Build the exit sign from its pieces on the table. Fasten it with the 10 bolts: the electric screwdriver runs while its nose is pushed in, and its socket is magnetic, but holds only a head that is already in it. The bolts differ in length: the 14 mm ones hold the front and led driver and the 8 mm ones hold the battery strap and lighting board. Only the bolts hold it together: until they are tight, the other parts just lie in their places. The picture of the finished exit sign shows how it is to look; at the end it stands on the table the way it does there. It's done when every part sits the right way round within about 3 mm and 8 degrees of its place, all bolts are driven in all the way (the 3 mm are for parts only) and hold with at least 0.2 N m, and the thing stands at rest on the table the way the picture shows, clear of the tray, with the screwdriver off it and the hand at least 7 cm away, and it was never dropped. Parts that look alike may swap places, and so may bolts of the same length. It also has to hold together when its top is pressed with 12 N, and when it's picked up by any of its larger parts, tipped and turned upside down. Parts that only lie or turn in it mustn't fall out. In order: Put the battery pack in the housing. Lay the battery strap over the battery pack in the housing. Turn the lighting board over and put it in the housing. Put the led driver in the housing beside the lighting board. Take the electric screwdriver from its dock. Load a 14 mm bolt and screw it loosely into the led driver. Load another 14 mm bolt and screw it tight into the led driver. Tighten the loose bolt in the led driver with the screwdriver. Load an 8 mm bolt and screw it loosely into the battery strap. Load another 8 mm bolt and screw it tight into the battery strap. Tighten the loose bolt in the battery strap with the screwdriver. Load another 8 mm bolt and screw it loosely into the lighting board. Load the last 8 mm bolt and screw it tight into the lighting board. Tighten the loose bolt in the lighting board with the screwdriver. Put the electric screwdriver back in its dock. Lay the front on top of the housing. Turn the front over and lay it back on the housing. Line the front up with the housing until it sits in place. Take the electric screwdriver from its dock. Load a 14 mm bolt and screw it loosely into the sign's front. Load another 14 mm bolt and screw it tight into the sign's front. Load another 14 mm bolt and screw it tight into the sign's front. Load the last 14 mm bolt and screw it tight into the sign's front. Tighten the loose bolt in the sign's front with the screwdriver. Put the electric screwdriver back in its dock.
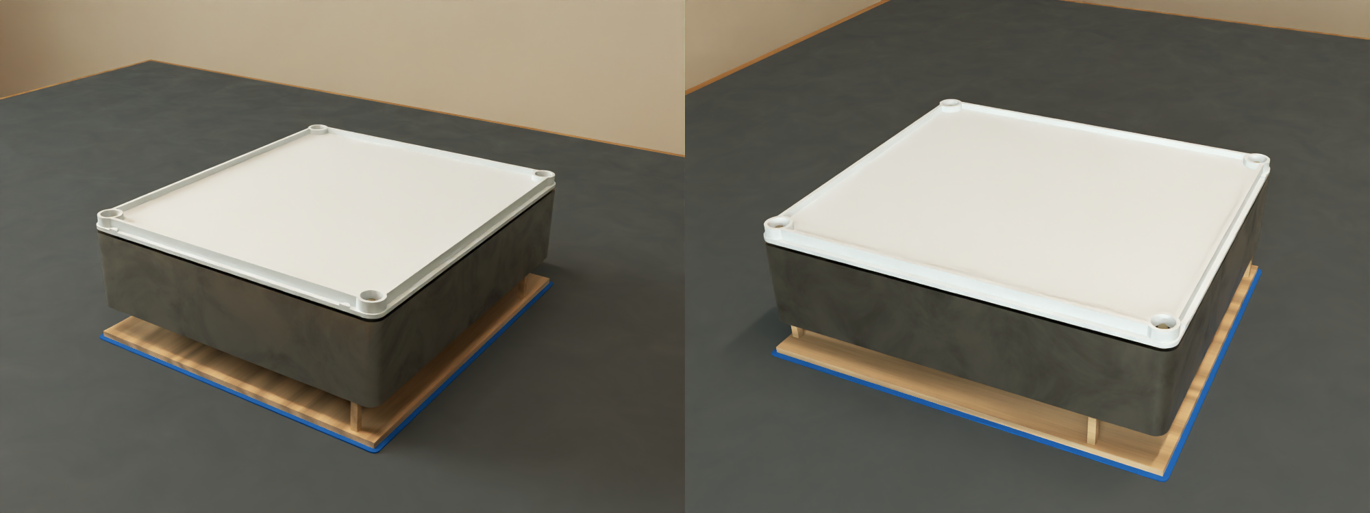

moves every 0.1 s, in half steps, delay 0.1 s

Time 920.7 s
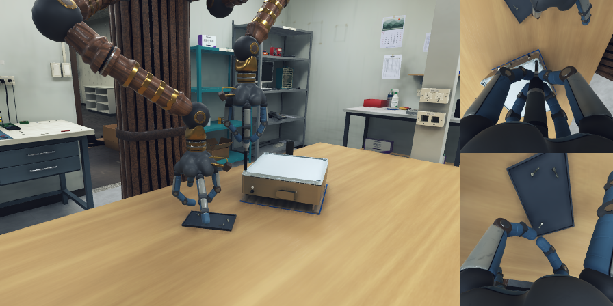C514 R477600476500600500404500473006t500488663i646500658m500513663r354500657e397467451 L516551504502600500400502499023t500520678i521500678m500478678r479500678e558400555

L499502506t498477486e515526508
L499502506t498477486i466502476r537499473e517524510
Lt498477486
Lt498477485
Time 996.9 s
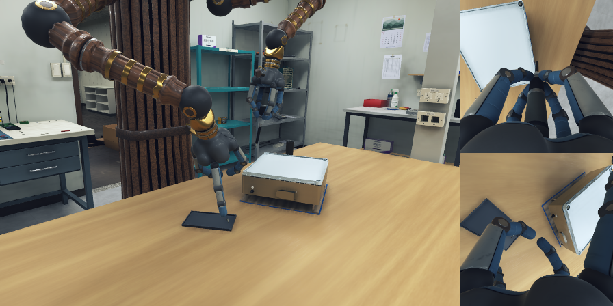C514 R500575474524584548597478490011t500485663i646500658m500515662r354500657e389470454 L534538554487599492403485479022t500520678i520498677m496478677r478503678e597402620

R509528477466478510500 L528534566509524481500t501477485
R507530479466478510500e569470481 L518536545506516487500t501477485e505538509
R507526477466480510500 L509526521503508492500t501477485e506546515
R507528477466480510500 L501516508503504496500t501477485e505538511
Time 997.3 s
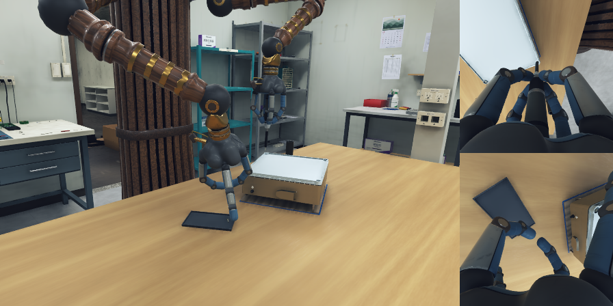C514 R501583468511595529598485512011t500485663i646500658m500515662r354500657e403463450 L541546568499600499400499497022t500520678i520498677m496478677r478503678e598408625

R507532479468478510500 L497506504t501477485
R505538480471480508500 Lt501477485
R504544484477486505500 Lt501477485
R503550492485492504500 L498498502t501477485
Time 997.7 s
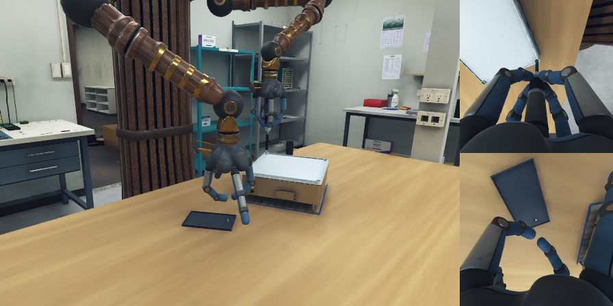C514 R503590461502600507595496530011t500485663i646500658m500515662r354500657e416459449 L541548569501600500400501499022t500520678i520498677m496478677r478503678e599413627

R500540498 Lt501477485
R498524502496498499500 Lt501477485
R497512504498498500500 Lt501477485
R498502502 Lt501477485
